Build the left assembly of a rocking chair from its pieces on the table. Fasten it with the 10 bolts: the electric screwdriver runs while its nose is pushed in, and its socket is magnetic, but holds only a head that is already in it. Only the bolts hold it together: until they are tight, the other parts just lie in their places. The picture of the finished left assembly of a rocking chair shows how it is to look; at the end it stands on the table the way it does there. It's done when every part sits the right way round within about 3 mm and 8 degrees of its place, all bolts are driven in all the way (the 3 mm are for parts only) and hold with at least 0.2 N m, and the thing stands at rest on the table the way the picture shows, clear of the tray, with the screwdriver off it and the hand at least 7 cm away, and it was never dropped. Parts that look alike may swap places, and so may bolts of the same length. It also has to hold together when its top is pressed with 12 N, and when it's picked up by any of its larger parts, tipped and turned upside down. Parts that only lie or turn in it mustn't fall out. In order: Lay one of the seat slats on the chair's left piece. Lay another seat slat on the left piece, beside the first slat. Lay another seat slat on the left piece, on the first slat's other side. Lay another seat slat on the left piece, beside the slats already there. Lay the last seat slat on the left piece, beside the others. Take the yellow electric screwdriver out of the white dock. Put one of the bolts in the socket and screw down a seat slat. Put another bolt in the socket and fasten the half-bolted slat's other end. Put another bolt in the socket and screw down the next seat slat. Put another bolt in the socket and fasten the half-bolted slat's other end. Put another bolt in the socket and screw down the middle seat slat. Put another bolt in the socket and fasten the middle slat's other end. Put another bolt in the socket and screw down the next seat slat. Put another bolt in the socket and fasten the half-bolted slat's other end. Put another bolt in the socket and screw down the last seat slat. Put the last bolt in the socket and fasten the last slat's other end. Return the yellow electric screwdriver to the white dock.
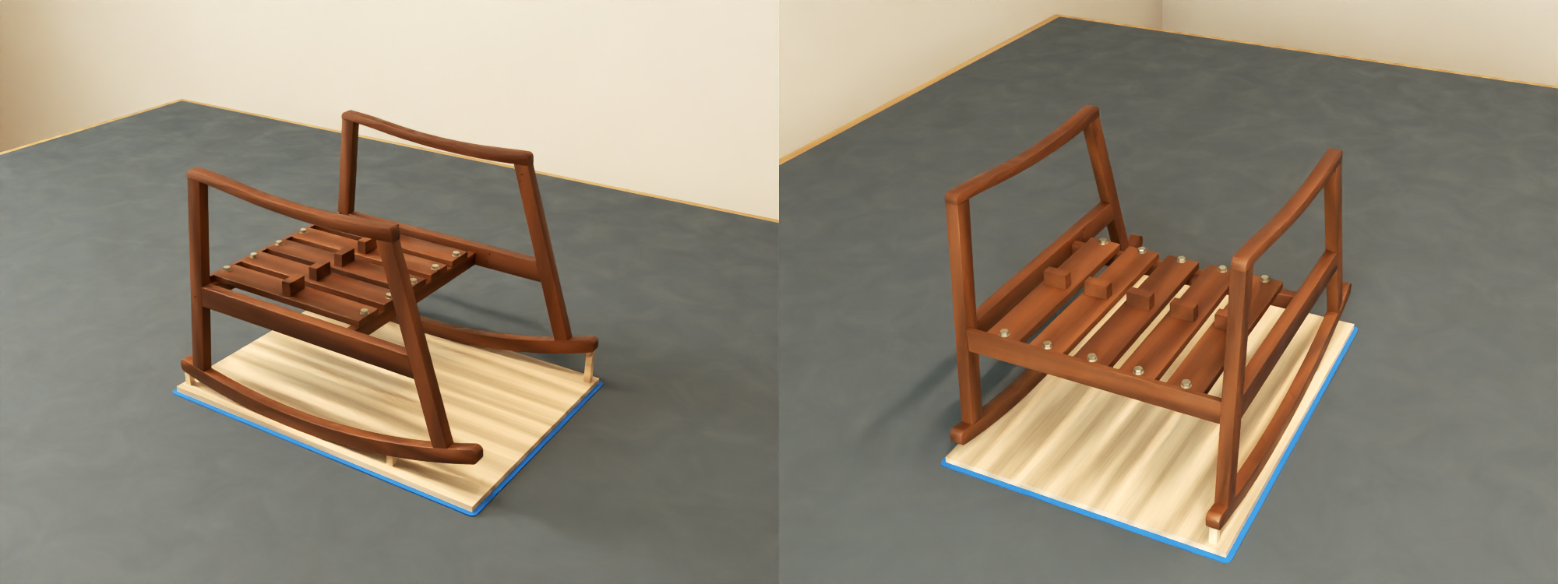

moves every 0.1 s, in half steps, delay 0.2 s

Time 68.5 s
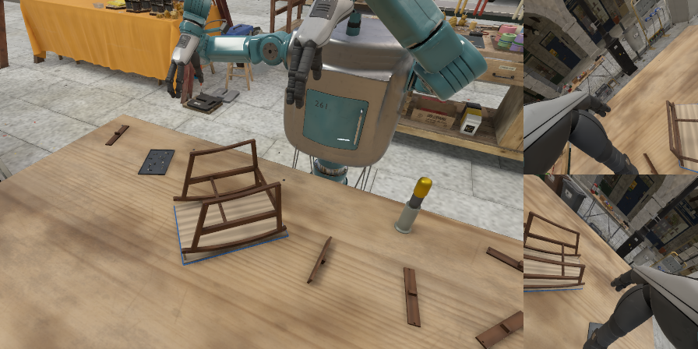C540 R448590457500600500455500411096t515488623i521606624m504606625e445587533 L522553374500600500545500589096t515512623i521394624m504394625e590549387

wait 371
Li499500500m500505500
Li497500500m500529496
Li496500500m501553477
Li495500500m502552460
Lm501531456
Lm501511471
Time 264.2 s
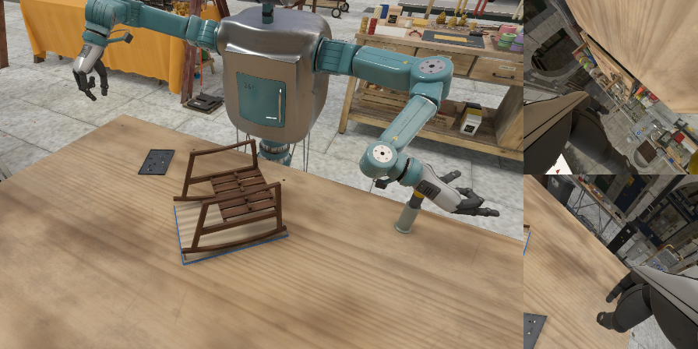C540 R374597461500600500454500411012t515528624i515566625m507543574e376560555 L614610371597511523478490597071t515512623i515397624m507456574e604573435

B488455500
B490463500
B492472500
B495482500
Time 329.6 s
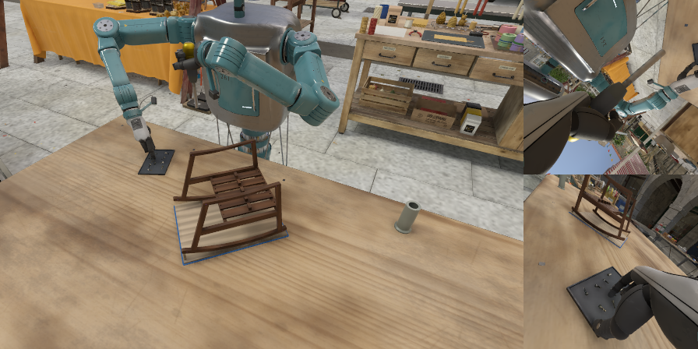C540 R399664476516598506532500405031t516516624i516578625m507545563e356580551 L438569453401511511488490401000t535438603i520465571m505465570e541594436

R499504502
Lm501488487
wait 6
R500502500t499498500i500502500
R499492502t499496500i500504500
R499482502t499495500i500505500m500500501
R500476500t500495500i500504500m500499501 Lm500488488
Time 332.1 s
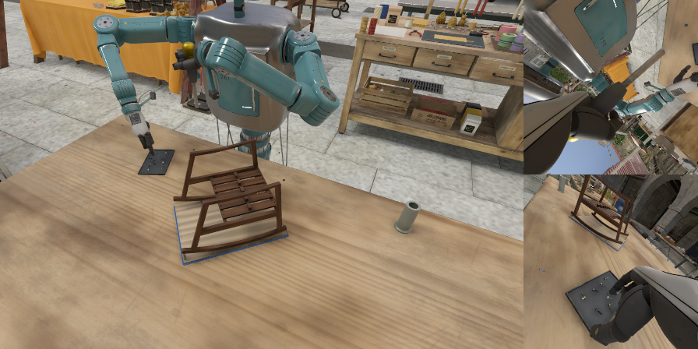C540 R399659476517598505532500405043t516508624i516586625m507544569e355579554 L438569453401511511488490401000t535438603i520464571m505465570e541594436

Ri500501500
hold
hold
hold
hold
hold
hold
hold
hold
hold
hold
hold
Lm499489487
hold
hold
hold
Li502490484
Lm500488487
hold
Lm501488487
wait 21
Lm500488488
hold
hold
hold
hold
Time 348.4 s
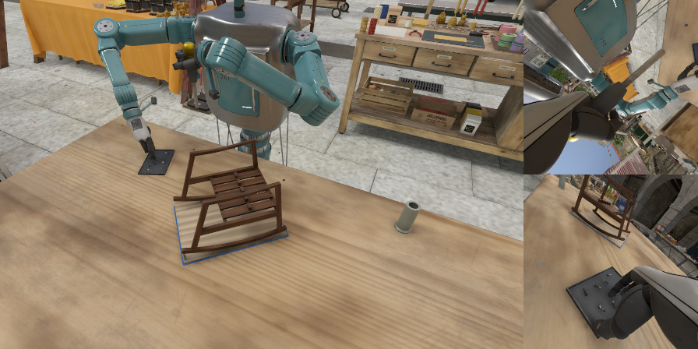C540 R400664475516599506532500405032t515515624i516578625m507545563e356581551 L438569453401511511488490401000t535438603i519464571m506465570e541594436

hold
hold
hold
hold
hold
hold
hold
hold
Li502490484
Lm500488487
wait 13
R499508502
Li502489485
Lm499488488
hold
hold
R500506504
hold
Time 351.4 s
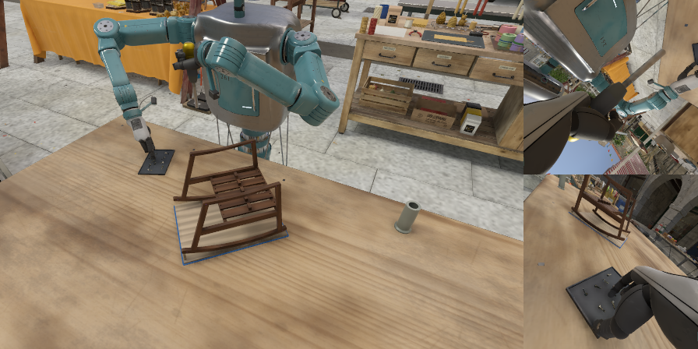C540 R399664475516598506532500405032t516515624i516578625m507545563e356581551 L438569453401511511488490401000t535438603i520464571m505465570e541594436

R499506502 Lm501488487
hold
hold
hold
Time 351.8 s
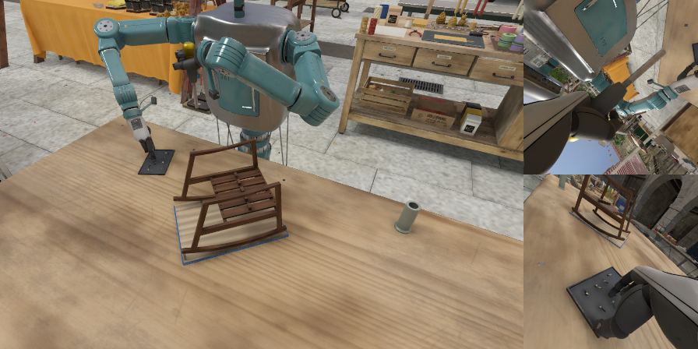C540 R399664475516598506532500405031t516516624i516578625m507545563e356581552 L438569453401511511488490401000t535438603i520464571m505465570e541594436

Rt500498500i500501500
R500496504t500497500i500503500
R500486504t500495500i500504500
R499480502t500495500i500505500m500500501
R500480500t500496500m500499502
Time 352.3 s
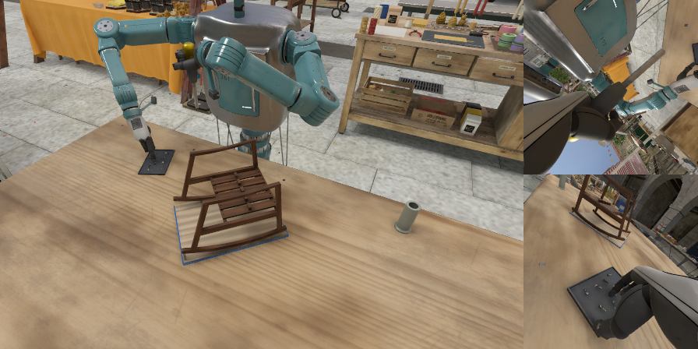C540 R399662476517598506532500405035t515513624i516581625m507545563e355581553 L438569453401511511488490401000t535438603i520464571m506465570e541594436

R500486500t500497500i500503500m500499503
R500492500m500499503
R500496500t500498500
Ri500501500m500500502
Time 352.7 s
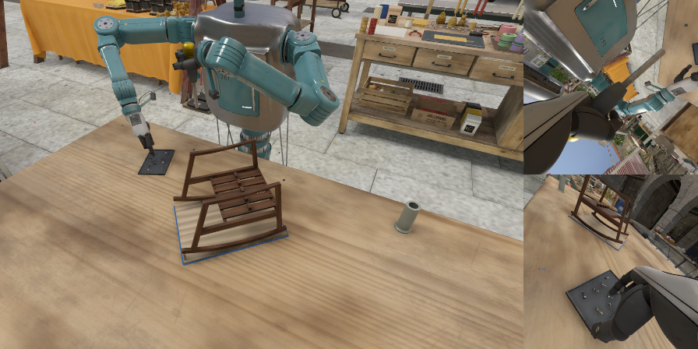C540 R399659476517598505531500405040t515509624i516585625m507544566e355580554 L438569453401511511488490401000t535438603i520464571m506465570e541594436

Rm500500502
hold
Ri500501500
Rm500500501 Li503490484
Rt500499500
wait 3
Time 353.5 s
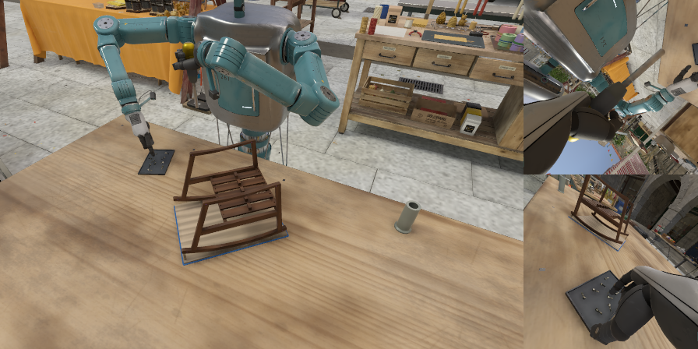C540 R399659476517598505532500405043t515507624i515586625m507544569e355579554 L438569453401511511488490401000t536438603i520464571m506465570e541594436

hold
Li502489485
hold
hold
hold
Li501490484
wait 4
Lm499488487
hold
hold
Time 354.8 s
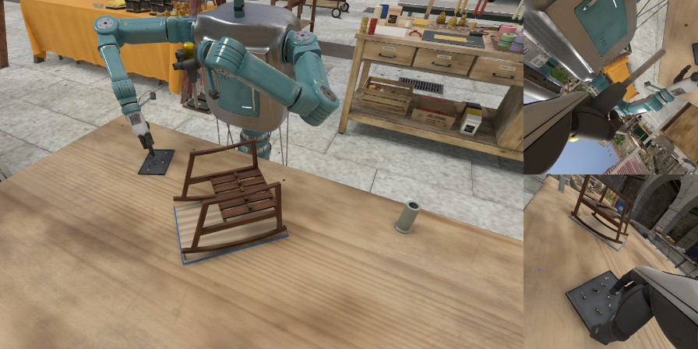C540 R399659476517598505532500405043t515507624i515586625m507544569e355579554 L438569453401511511488490401000t535438603i519465571m505465570e541594436

hold
hold
Li502489485m501488488
hold
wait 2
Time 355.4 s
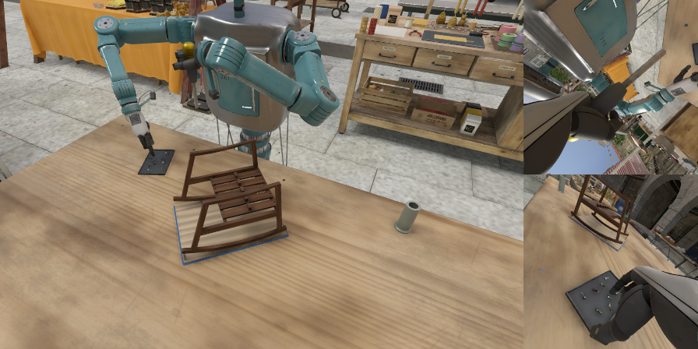C540 R399659476517598505531500405043t515507624i515586625m507544569e355579554 L438569453401511511488490401000t535438603i520465571m505465570e541594436

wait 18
Lm500488487
Li503490485
hold
hold
hold
hold
Li502489485
hold
hold
hold
hold
Li501489485
hold
hold
hold
hold
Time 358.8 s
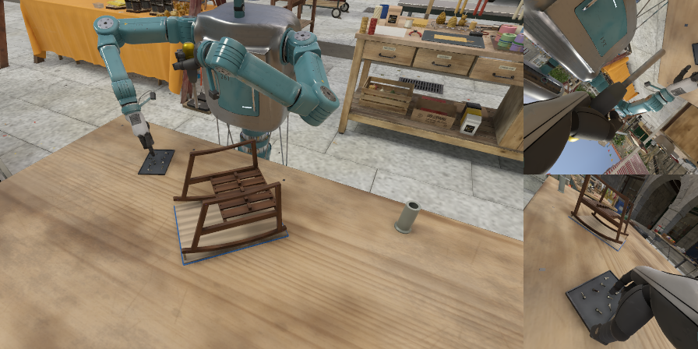C540 R399659476517598505532500405043t515507624i515586625m507544569e355579554 L438569453401511511488490401000t535437603i519465571m505465570e541594436

hold
hold
hold
hold
hold
hold
hold
Li502490484
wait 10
Li503489485
hold
hold
hold
hold
hold
Li502489485
hold
hold
hold
hold
Li501489485
hold
hold
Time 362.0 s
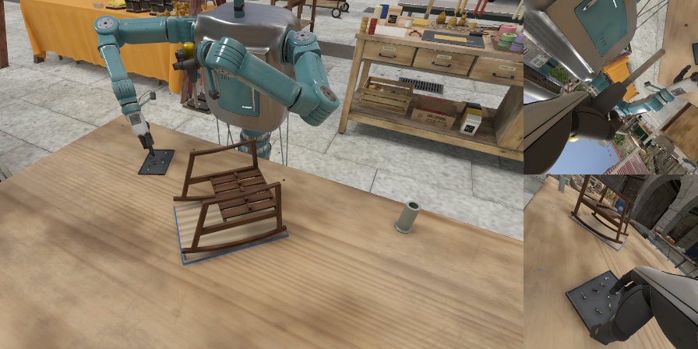C540 R399659476517598505532500405043t515507624i515586625m507544569e355579554 L438569453401511511488490401000t536437603i520464571m505465570e541594436

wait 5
Rt500498500i500502500m500500501
Rt500494501i500506501m500500503 Li502490484
Rt500490500i500510500m500500505
Rt500491500i500509500
hold
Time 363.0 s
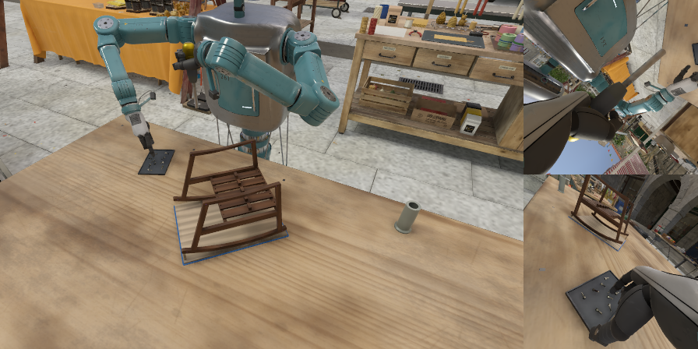C540 R399659476517598505532500405052t515502625i515592625m507544572e355579554 L438569453401511511488490401000t535437603i520465571m505465570e541594436

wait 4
Rt500501500i500498500
Rt500507500i500492499
Rt500510497i500487491
Rt500512490i500486486
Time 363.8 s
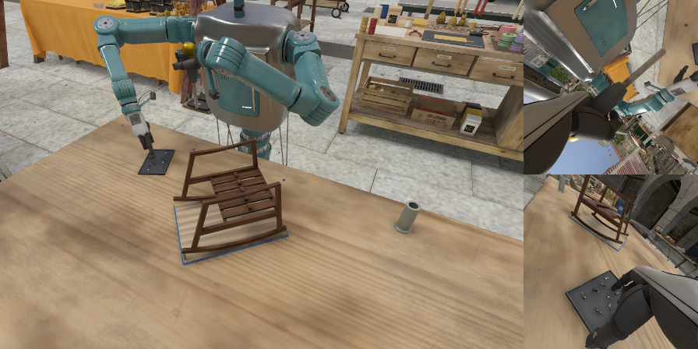C540 R399659476517598505532500405056t515498624i515594625m506544574e355579554 L438569453401511511488490401000t535437603i520465571m505465570e541594436

Rt500512484i501488484
Rt500509486i501490491 Li503489485
Rt501511491i501490496
Rt501511496i501490499
